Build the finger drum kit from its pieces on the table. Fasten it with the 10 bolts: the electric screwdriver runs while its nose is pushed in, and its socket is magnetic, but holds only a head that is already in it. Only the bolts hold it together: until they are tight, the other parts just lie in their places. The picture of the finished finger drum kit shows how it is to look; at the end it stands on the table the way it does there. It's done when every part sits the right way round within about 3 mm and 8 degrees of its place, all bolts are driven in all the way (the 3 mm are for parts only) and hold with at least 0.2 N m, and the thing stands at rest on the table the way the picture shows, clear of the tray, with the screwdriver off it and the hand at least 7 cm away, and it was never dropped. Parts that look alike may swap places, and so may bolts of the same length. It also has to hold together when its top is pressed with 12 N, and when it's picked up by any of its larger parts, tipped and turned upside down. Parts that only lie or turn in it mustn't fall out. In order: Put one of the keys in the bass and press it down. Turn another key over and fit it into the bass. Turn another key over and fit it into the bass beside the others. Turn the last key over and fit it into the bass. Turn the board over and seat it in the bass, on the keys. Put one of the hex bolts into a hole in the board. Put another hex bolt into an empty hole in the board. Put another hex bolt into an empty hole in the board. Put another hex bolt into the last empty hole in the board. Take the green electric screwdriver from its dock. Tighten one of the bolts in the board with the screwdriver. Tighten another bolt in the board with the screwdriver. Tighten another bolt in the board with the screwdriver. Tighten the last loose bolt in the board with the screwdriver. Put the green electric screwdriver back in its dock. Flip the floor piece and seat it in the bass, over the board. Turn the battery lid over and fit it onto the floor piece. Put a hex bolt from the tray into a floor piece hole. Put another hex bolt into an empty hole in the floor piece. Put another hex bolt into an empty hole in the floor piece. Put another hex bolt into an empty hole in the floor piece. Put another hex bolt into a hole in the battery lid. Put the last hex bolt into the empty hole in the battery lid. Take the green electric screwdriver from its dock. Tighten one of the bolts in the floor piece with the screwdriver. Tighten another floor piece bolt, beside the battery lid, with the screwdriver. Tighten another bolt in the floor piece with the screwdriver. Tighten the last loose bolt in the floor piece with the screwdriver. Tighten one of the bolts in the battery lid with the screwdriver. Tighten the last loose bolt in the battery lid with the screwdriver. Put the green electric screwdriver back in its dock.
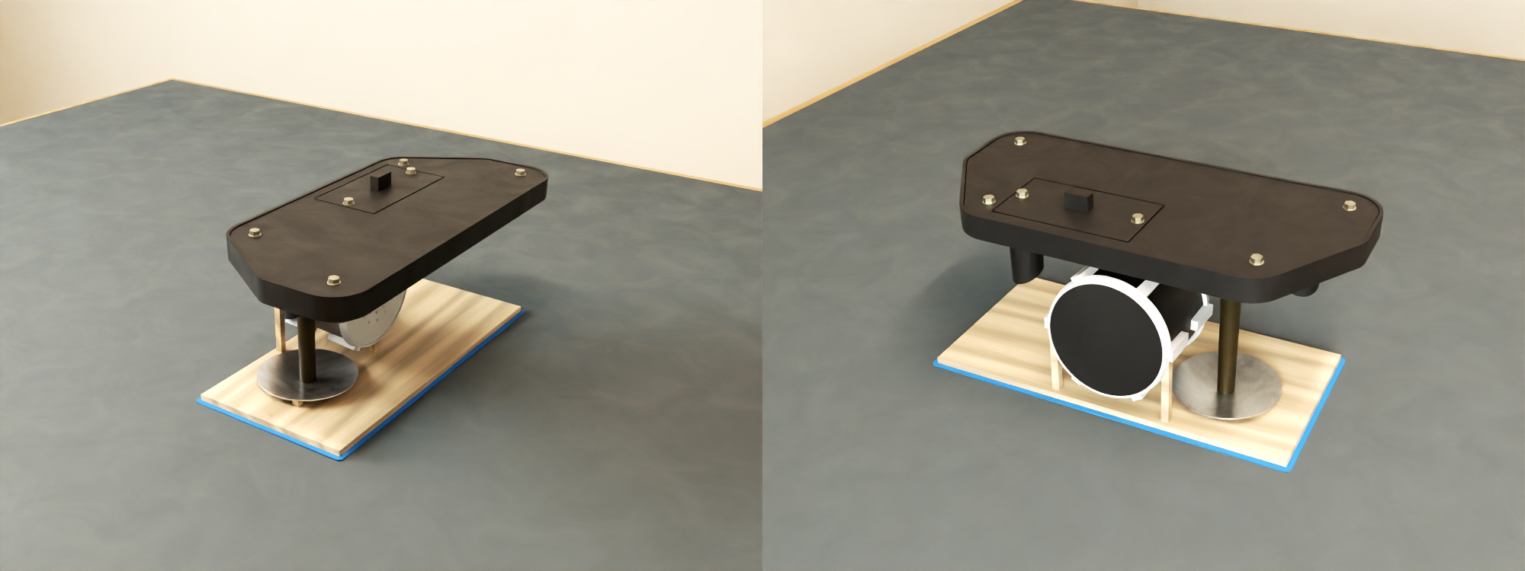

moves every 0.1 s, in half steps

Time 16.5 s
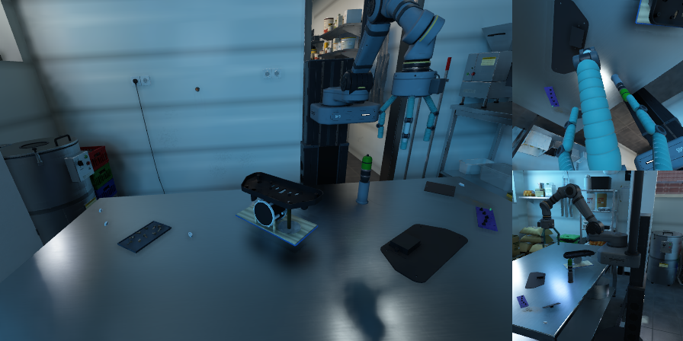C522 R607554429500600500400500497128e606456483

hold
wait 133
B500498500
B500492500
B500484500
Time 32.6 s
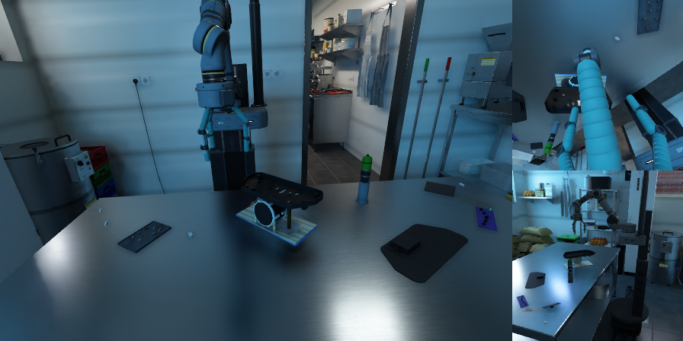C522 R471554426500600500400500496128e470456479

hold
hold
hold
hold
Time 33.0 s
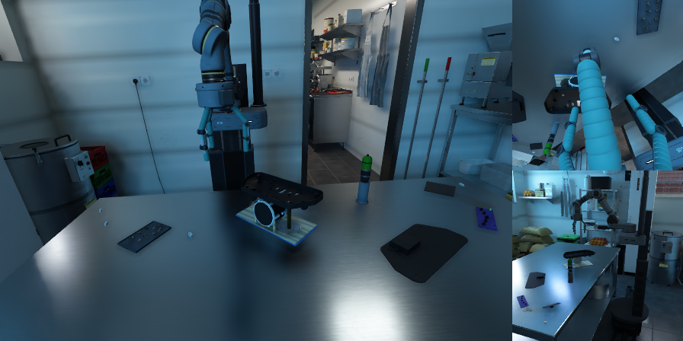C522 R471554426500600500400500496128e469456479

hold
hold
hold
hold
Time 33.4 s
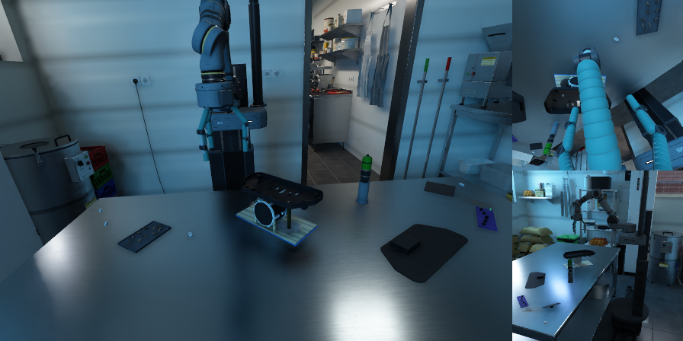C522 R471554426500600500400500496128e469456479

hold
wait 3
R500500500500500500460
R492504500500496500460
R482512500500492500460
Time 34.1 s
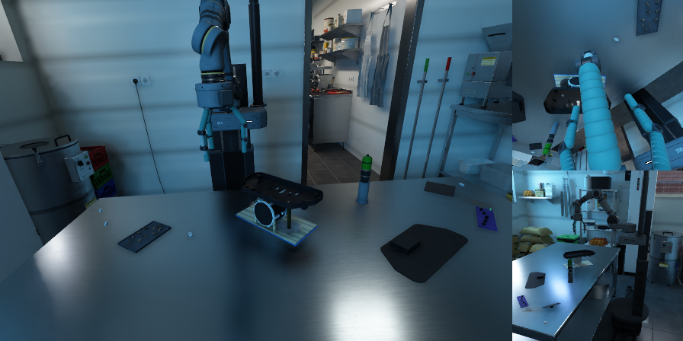C522 R470554426500600500400500495117e469456479

R469534500500482500460
R459558498500472500460
R453576497500462500460
R451584497500454500460
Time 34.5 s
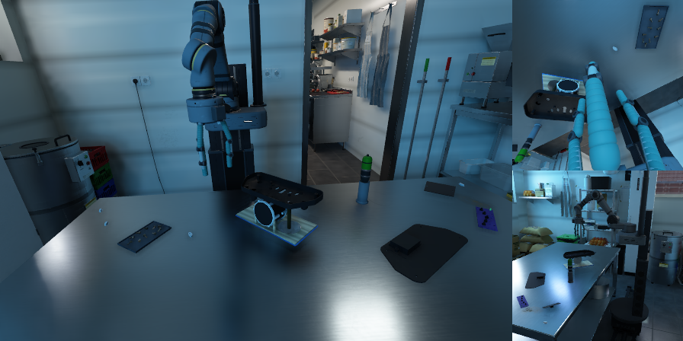C522 R462566425500600501403500475080e464459474

R449586498500450500464
R449586500498448500500
R449586500498446500500
R449586500500446500500
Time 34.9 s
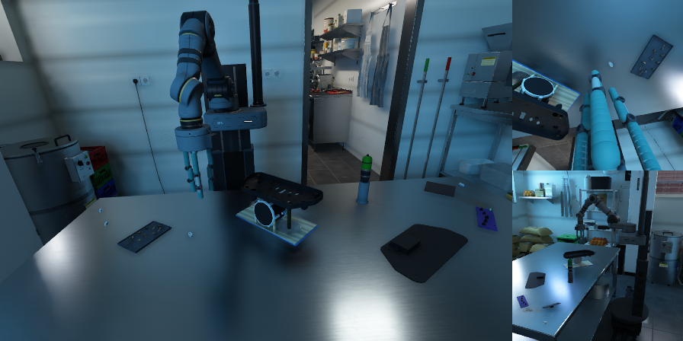C522 R450585425500600501421500439044e455468465

R451584497498450498500
R455582499498456498500
R459574500498464500500
R467564498498472500500
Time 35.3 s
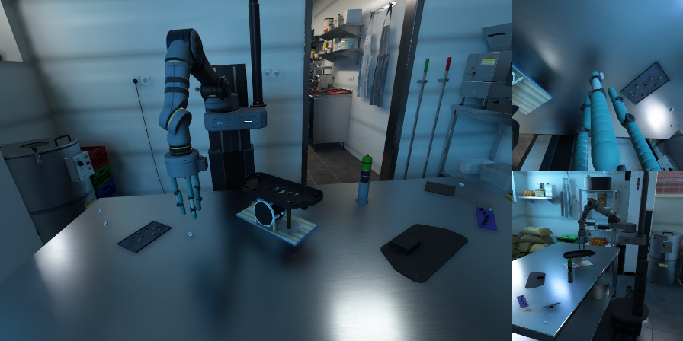C522 R440603425500600501446501416044e446480457

R479550498498482500500
R489538498498492500500
R496522499
hold
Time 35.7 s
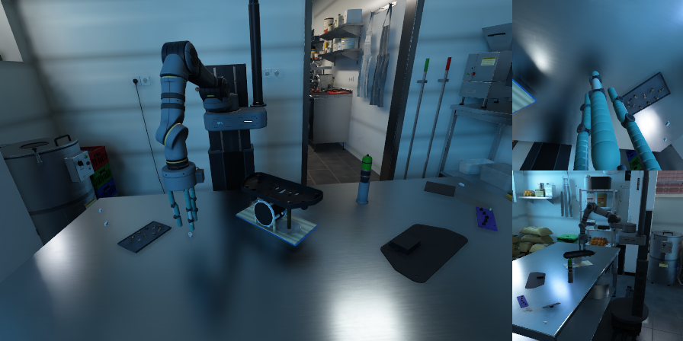C522 R437612425500600500453500411044e443487454

R500500500500500500500
hold
hold
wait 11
R500500500500500500481
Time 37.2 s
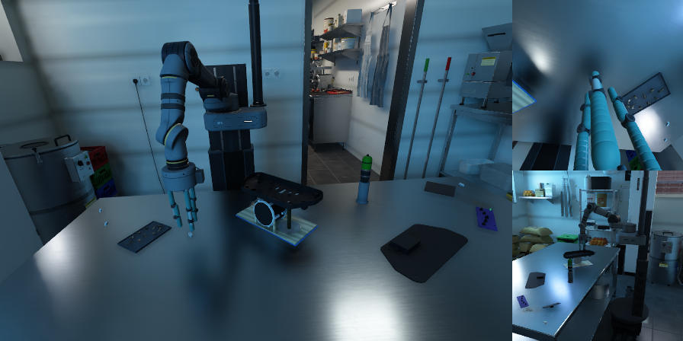C522 R437612425500600500453500411044e443487454

R500508500
R500520502500502500500
R500530502500504500500
R500532500500506502500
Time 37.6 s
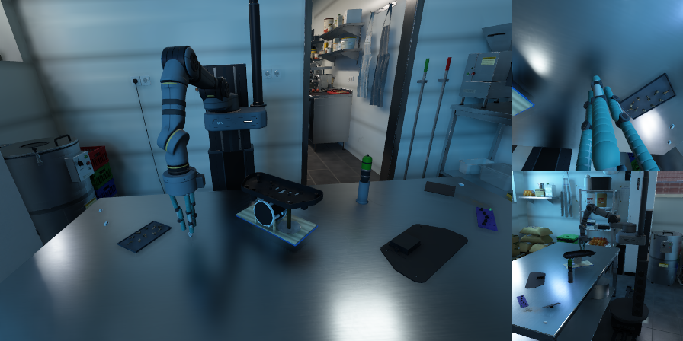C522 R437617425500600500452500412025e443491453

R500528500
R500524500500502500500
R500516500
R498506500498502500500
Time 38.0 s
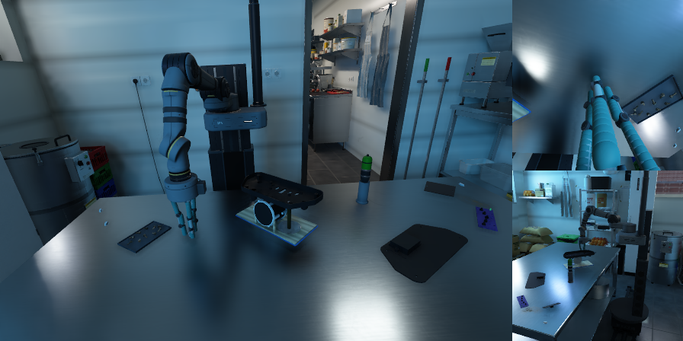C522 R437622425500600500450500413025e443495451

R500500500
R500500500500500500500
hold
hold
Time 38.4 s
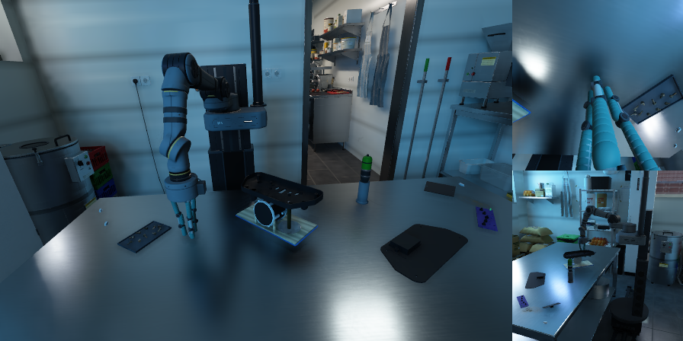C522 R437622425500600500450500413025e443495451

hold
R500502500
R500504498
R500506498
R500508500
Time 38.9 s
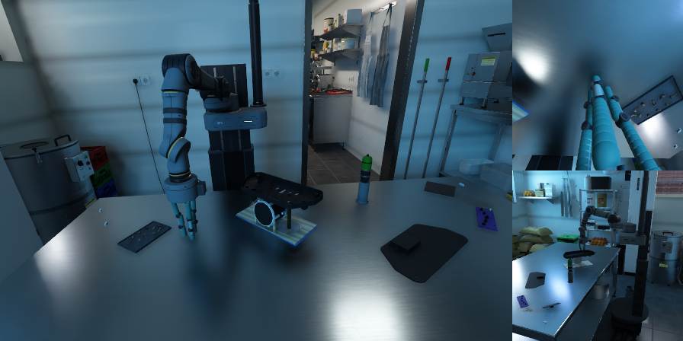C522 R437622425500600500450500413025e443496451

R500510502
R500508500
R500506498
R500508500
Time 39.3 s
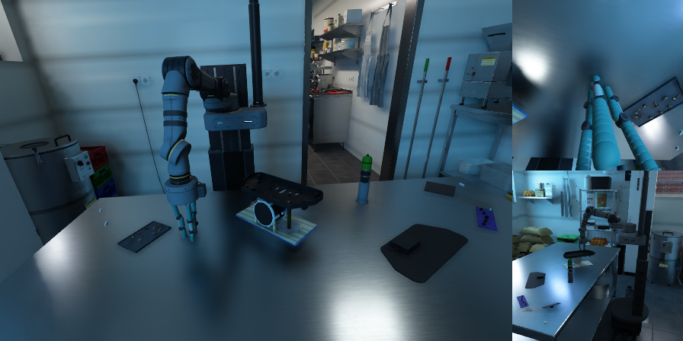C522 R437624425500600500450500413025e443497451

hold
R500500500
hold
hold
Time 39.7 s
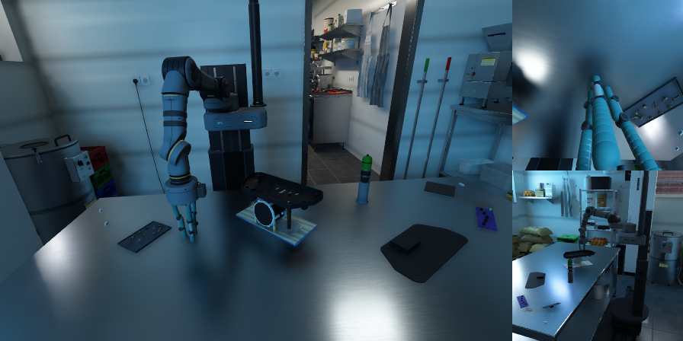C522 R437624424500600500450500413025e442497451

hold
hold
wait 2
R500500502500500500495
R500498502
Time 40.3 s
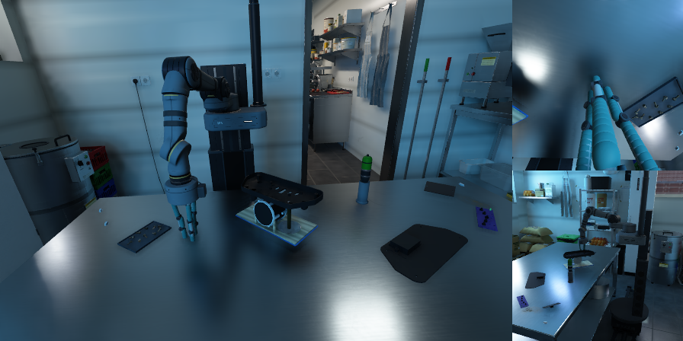C522 R437624425500600500450500413023e443497451

hold
R500498500
R500498500500500500490
R500498500
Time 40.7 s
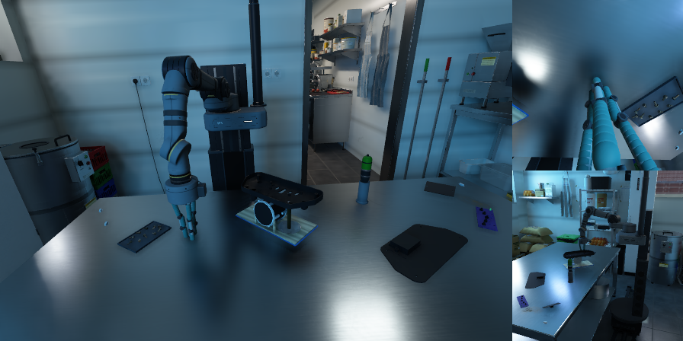C522 R437624425500600500450500413017e443497451

R500498500
hold
R500500500500500500493
hold
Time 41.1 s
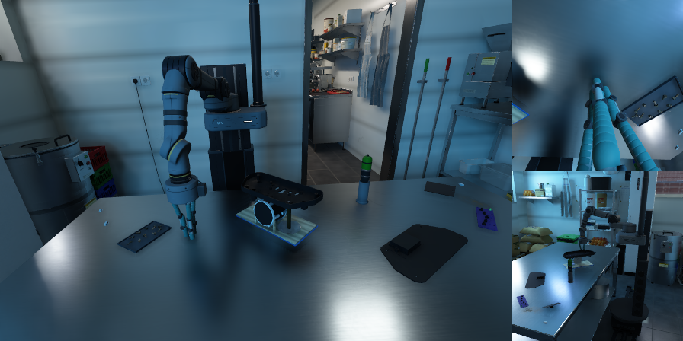C522 R437623425500600500450500413015e443497451

hold
hold
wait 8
R500490500
R500472500500502500500
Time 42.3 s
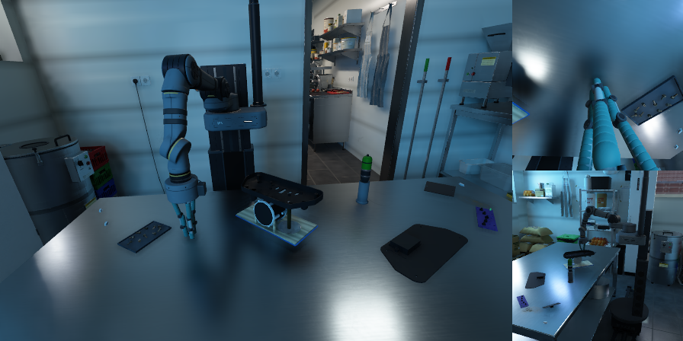C522 R437622425500600500450500414015e443496451

R502450502500508500500
R505432503502514500500
R515420505502520500500
R533416512502528500500
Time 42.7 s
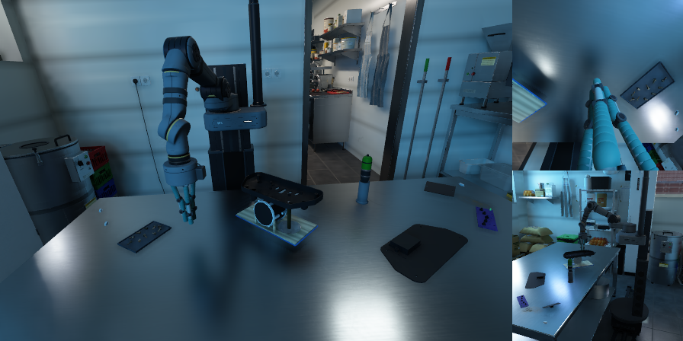C522 R439606426500600500439500421015e445484455

R551420521502532500500
R568430525502534500500
R579442529502536500500
R584454533502538500500
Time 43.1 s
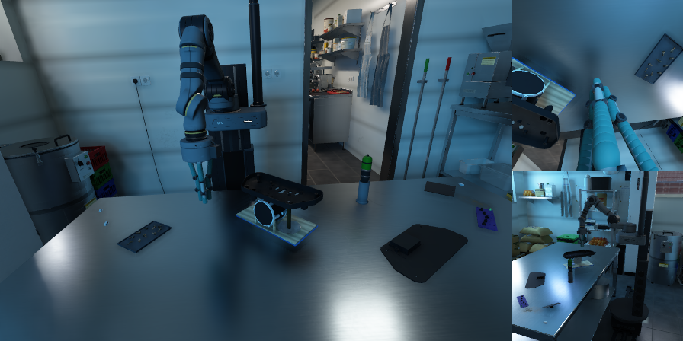C522 R454592431500600500420500439015e456470463

R586462534502538500500
R588466536502538500500
R588470536502540500500
R588470536502540500500
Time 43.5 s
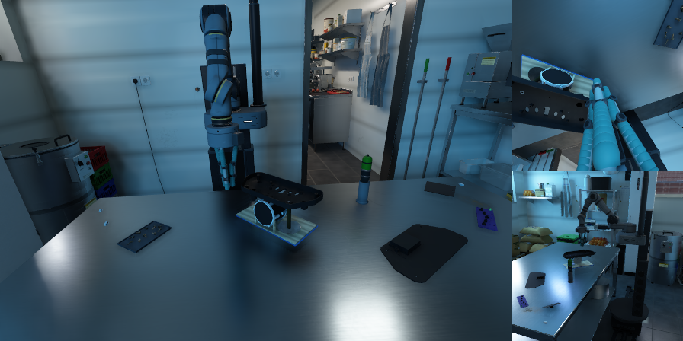C522 R474584439500600500406500466015e470462471

R590472535502538500500
R592474535500538500500
R590476535500538500500
R590478535500536498500
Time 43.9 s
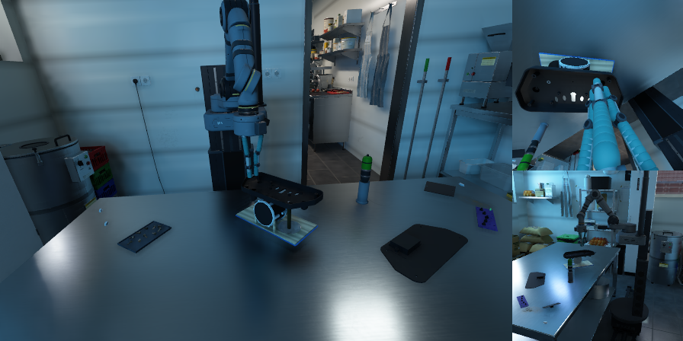C522 R494578447499600500400499494015e485457480

R591488537502534498500
R588500536502532500500
R577516528500526500500
R549538519500520498500
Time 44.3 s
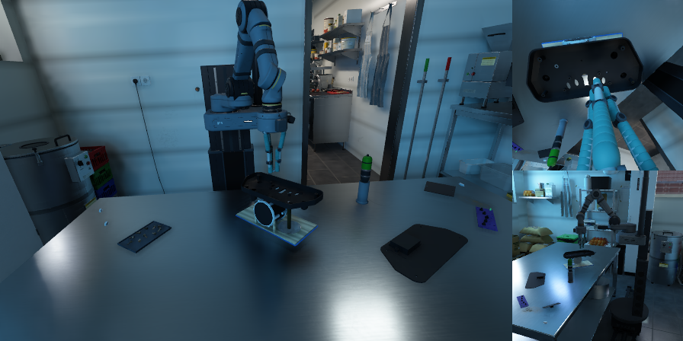C522 R512580454499600500401499516015e498457485

R522550510500516498500
R505546503500510498500
R500534500
hold
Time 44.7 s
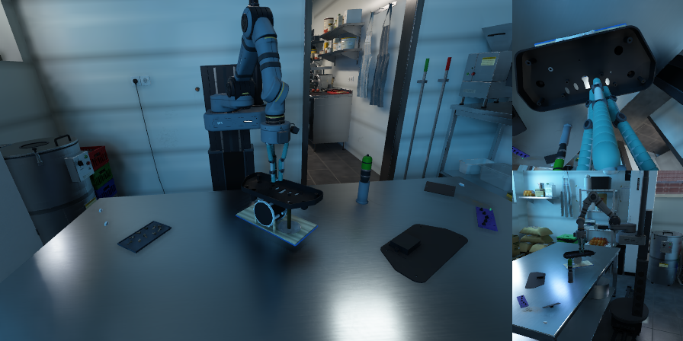C522 R513589455500600501402500522015e502463480

R500502500
hold
hold
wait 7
R500502500
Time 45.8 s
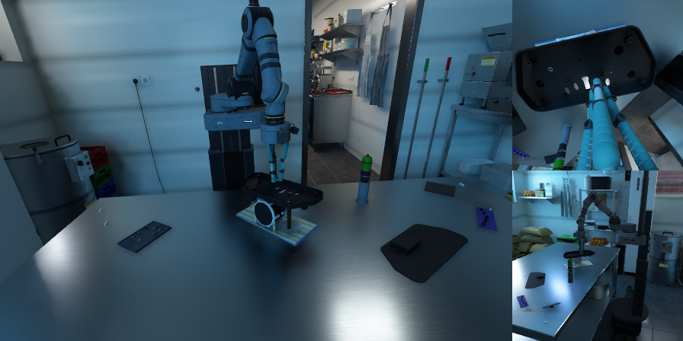C522 R513589455500600500402500522015e502463480

R500506498
R500510498
R500510498500502500500
R500510498
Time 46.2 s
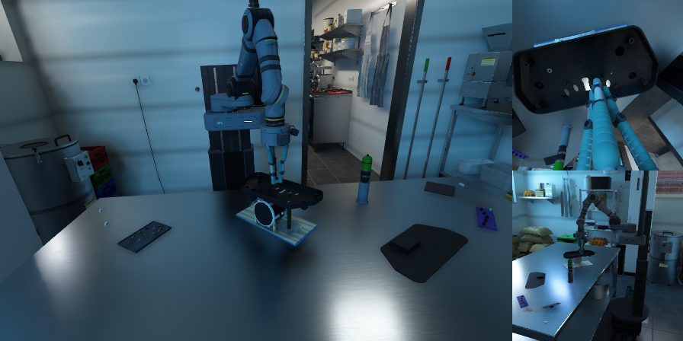C522 R513591454500600501403500522015e503464479

R500510500
R498510500
R498508500
R500508498500502500500
